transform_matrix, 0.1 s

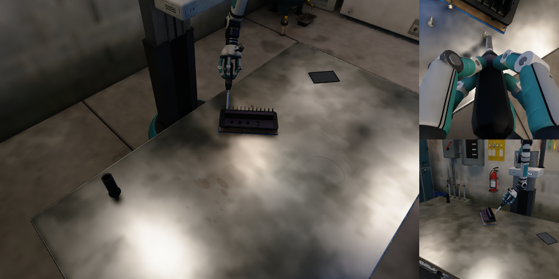R 395 -35 127, 41 -54 -74, -91 -30 -29, 27, tips 0 -20 146, 20 -6 146, 13 19 146, -13 19 147, -19 -6 146. Base. Camera 1103 -917 973, -45 47 -76, 73 69 -1
matrix: 0.063 -0.908 0.414 0.395 -0.790 -0.299 -0.536 -0.035 0.610 -0.293 -0.736 0.127; gripper: 0.027; thumb: 0.000 -0.020 0.146; index: 0.020 -0.006 0.146; middle: 0.013 0.019 0.146; ring: -0.013 0.019 0.147; little: -0.019 -0.006 0.146
base: 0.000 0.000 0.000

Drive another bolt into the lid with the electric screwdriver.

matrix: 0.063 -0.908 0.414 0.395 -0.789 -0.299 -0.536 -0.034 0.611 -0.293 -0.735 0.129; gripper: 0.013; thumb: 0.001 -0.007 0.139; index: -0.008 0.013 0.123; middle: -0.009 -0.007 0.122; ring: 0.015 -0.003 0.124; little: 0.004 -0.001 0.131
